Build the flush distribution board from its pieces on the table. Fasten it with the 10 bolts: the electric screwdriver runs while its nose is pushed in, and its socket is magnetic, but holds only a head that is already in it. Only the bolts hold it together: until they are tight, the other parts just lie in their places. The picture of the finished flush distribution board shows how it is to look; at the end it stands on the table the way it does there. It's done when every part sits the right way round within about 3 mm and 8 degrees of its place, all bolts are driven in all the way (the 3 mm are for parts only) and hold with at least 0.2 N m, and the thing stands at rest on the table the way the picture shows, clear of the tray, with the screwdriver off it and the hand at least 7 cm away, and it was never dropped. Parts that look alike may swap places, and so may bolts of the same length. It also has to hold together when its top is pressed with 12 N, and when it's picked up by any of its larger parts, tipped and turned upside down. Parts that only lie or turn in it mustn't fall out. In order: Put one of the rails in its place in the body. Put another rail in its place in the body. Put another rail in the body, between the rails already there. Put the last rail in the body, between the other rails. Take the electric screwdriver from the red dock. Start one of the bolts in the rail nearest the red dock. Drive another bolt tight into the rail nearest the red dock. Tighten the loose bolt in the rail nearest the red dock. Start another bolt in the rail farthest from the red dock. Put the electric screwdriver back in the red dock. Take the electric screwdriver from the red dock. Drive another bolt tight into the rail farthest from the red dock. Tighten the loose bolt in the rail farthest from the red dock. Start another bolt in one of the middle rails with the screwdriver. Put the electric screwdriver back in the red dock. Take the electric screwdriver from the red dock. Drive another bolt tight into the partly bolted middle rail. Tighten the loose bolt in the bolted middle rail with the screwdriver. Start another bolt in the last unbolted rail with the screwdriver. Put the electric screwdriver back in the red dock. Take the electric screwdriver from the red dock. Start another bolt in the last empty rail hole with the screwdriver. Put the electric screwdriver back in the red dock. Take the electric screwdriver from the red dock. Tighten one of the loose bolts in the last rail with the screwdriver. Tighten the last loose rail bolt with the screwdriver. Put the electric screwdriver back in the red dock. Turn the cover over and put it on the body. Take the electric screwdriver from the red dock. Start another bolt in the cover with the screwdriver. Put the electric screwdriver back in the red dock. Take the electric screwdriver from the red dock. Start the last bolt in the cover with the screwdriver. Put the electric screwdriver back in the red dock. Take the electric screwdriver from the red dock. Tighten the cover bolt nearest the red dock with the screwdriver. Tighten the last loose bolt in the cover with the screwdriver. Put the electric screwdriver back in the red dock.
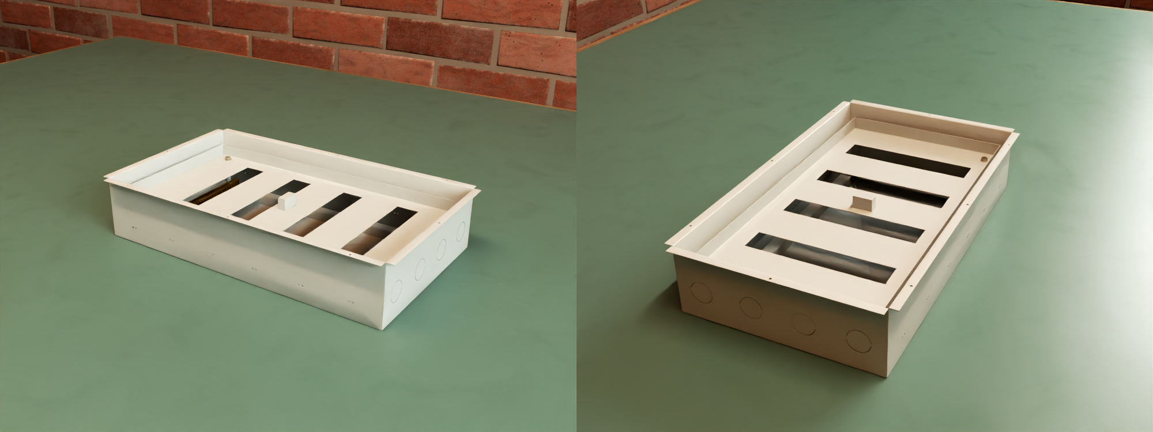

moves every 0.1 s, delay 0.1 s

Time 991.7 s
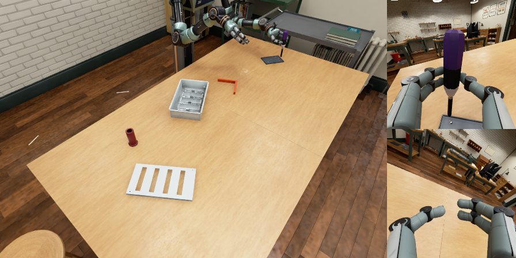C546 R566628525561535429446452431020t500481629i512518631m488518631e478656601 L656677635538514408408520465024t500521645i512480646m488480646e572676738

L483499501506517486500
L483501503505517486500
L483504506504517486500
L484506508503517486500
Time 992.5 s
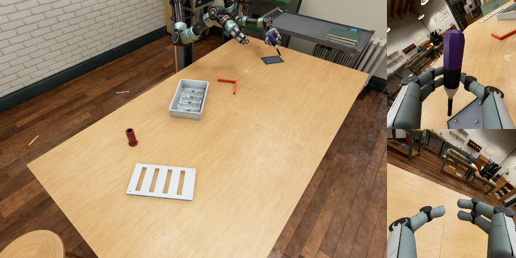C546 R566628525561535429447452431020t500481629i512518631m488518631e478656601 L641682638495519402422561516024t500522645i512480646m488480646e580673745

L487512517498516487500
L489514517498515488500
L491514514499511490500
L493514510499507493500
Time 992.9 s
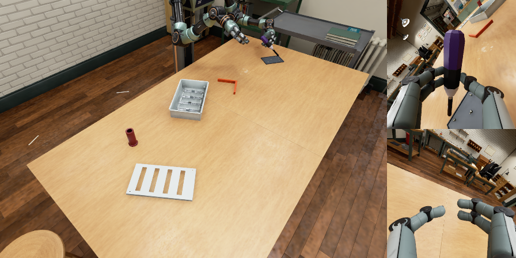C546 R566628525561535429447452431020t500481629i512518631m488518631e478656601 L635688645475520405442575531024t500522645i512480646m488480646e584672747

L496511506499504497500
L498507502500502499500
L499503501
hold
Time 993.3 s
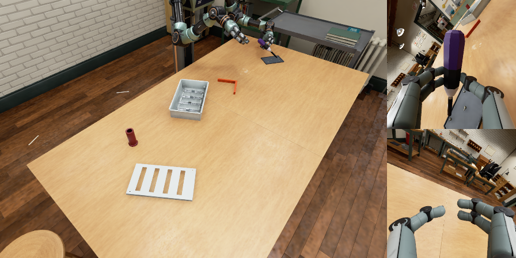C546 R566628525561535429446452431020t500481629i512518631m488518631e478656601 L633693648470521407449579534024t500522645i512480646m488480646e584672747

hold
hold
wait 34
L502501500
L506504499
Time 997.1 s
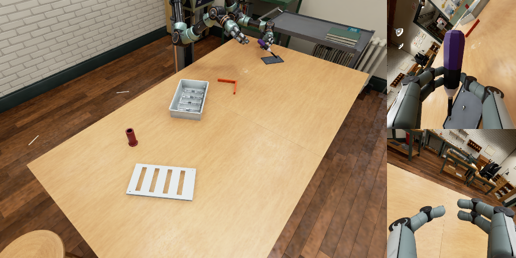C546 R566628525561535429446452431020t500481629i512518631m488518631e479656601 L633694648470521407449579535024t500522645i512480646m488480646e584672747

L509505498499501500500
L509506498
L506505499500501500500
L501502501
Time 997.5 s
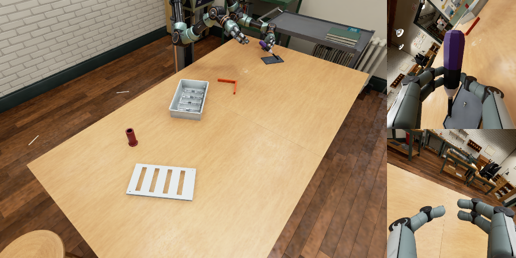C546 R566628525561535429447452431020t500481629i512518631m488518631e479656601 L637697647469520407450579534024t500522645i512480646m488480646e588670743

L500500501
L499499501
hold
hold
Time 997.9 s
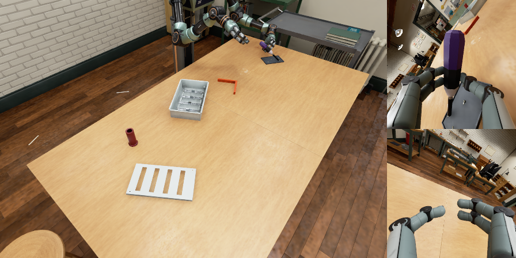C546 R566628525561535429446452431020t500481629i512518631m488518631e478656601 L637698647468521407450579535024t500522645i512480646m488480646e589669743

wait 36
L500499501
L501499501
hold
L502498501
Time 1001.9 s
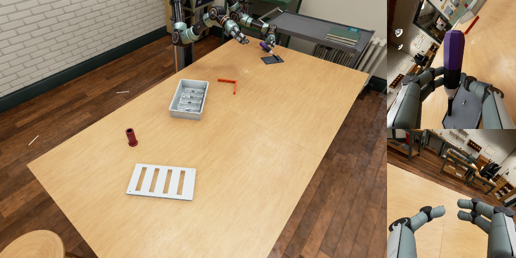C546 R566628525561535429446452431020t500481629i512518631m488518631e478656601 L638698647468521407450579535024t500522645i512480646m488480646e589669742

L502498500
L503499499
L504500498
L504499497500499500500
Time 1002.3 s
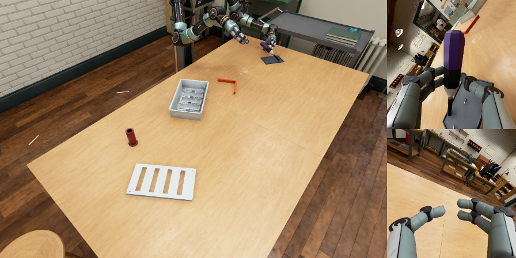C546 R566628525561535429446452431020t500481629i512518631m488518631e478656601 L639698646468521407450579535024t500522645i512480646m488480646e590668741

L504499495500497500500
L504498495500496500500
L503497496500496500500
L503498498
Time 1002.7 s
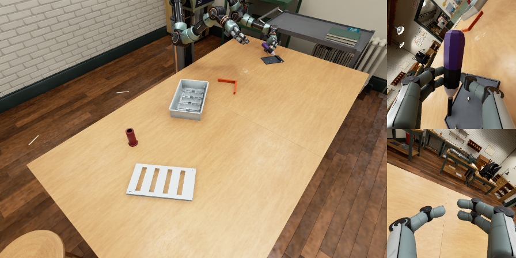C546 R566628525561535429446452431020t500481629i512518631m488518631e478656601 L641698644472521406448579533024t500522645i512480646m488480646e591668740

L504499500
L504498501
L503498502
L501498502
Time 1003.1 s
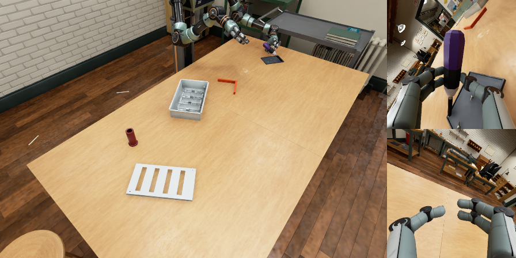C546 R566628525561535429447452431020t500481629i512518631m488518631e478656601 L643698643474521406448579532024t500522645i512480646m488480646e591667739

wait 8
Lt500477490
hold
hold
hold
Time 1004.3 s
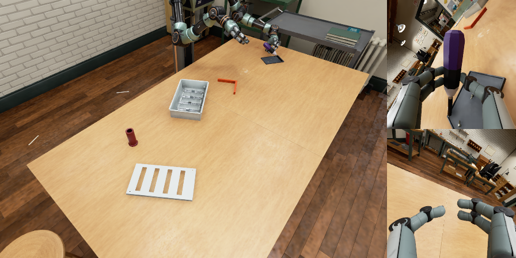C546 R566628525561535429446452431020t500481629i512518631m488518631e478656601 L644698644473521406448579532024t500522645i512480646m488480646e592667739

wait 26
L500498501
hold
hold
L500498500
hold
hold
hold
hold
hold
hold
hold
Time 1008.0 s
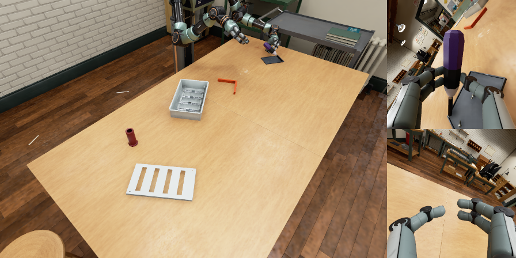C546 R566628525561535429446452431020t500481629i512518631m488518631e478656601 L644698643473521406448579532024t500522645i512480646m488480646e592667739

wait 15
Lm500516494
hold
hold
hold
hold
hold
hold
hold
hold
hold
hold
hold
hold
hold
hold
L499499502499500498500
L497501502499500496500
L496502502499500495500
L496503502500501494500
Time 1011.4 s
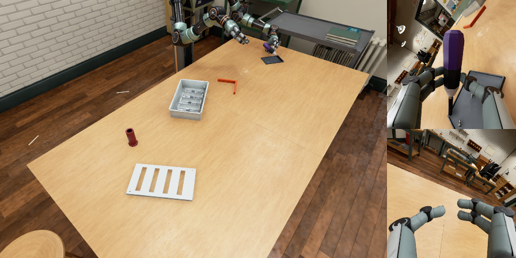C546 R566628525561535429446452431020t500481629i512518631m488518631e479656601 L643699644474521406451581532024t500522645i512480646m488480646e591667739

L496503501502503493500
L497503501506505492500
L497501500509506492500
L498500500511507493500
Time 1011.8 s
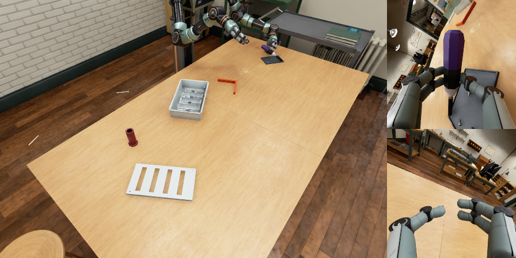C546 R566628525561535429446452431020t500481629i512518631m488518631e479656601 L642701644472530409461584539024t500522645i512480646m488480646e591667739

L499499500512507495500
L500497500512507496500
L500497500512507496500
L501496500512507497500
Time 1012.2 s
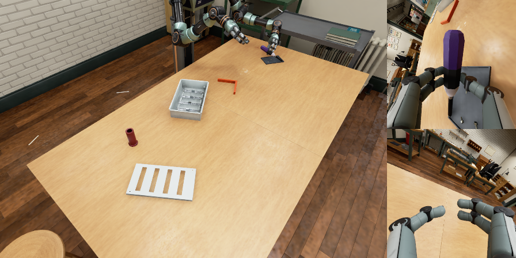C546 R566628525561535429446452431020t500481629i512518631m488518631e479656601 L641701644465547419473577557024t500522645i512480646m488480646e594665735

L501496500513507497500
L500497499513507497500
L499497499513507497500
L500497500512507497500
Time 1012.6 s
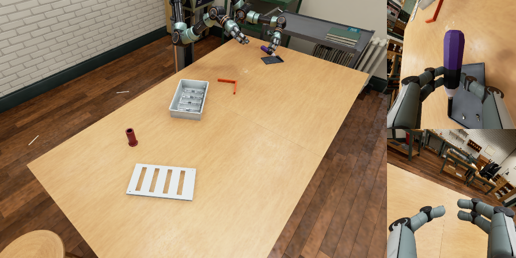C546 R566628525561535429446452431020t500481629i512518631m488518631e478656601 L642701644460564434483566574024t500522645i512480646m488480646e598660728

L500497499512507497500
L499496499513507497500
L499497499512507497500
L499497499512507497500
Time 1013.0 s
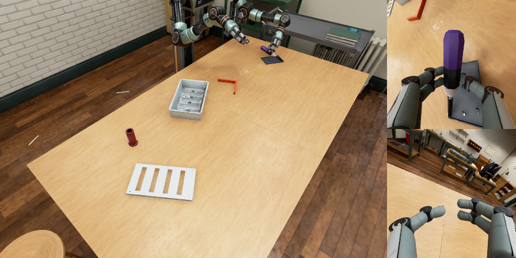C546 R566628525561535429446452431020t500481629i512518631m488518631e478656601 L642701643457576452494551586024t500522645i512480647m488480646e601654719

L499497499513507497500
L499496499512507497500
L499496499510507497500
L499497500507504498500
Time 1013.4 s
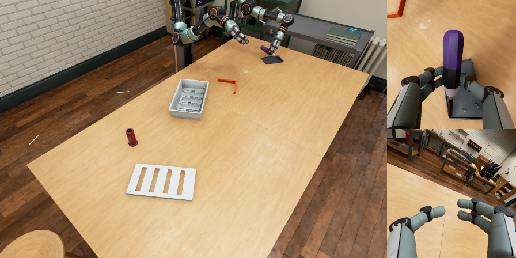C546 R566628525561535429446452431020t500481629i512518631m488518631e478656601 L642701643457585471506534594024t500522645i512480647m488480646e603645710

hold
L499498502501501499500
hold
hold
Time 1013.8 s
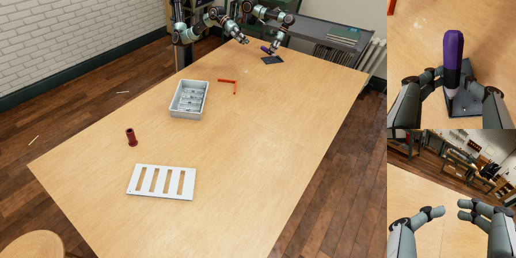C546 R566628525561535429446452431020t500481629i512518631m488518631e478656601 L642701643457588477509529595024t500522645i512480647m488480646e604641707

hold
hold
hold
hold
hold
hold
hold
hold
hold
hold
hold
hold
hold
Li500520492
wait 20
L498497502
L497496503
L494495504
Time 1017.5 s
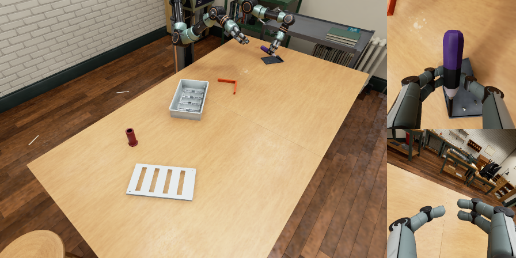C546 R566628525561535429446452431020t500481629i512518631m488518631e478656601 L642701643457588477509529595024t500522645i512480647m488480646e604641707

L492494506
L489493508499501501500
L487492509
L489493508
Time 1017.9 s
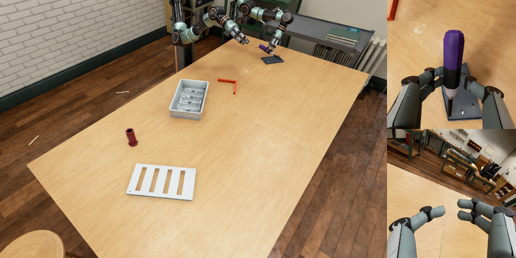C546 R566628525561535429446452431020t500481629i512518631m488518631e478656601 L638699645457587477510530595024t500522645i512480647m488480646e601647709

L491495506
hold
hold
L500497501
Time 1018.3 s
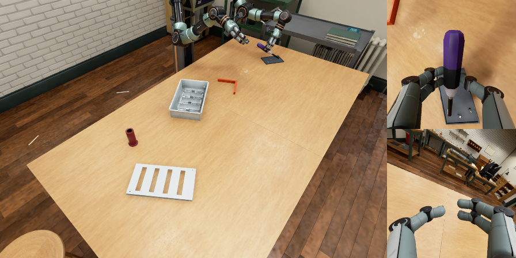C546 R566628525561535429446452431020t500481629i512518631m488518631e478656601 L635698647457587477510530595024t500522645i512480647m488480646e598651711

hold
hold
hold
hold
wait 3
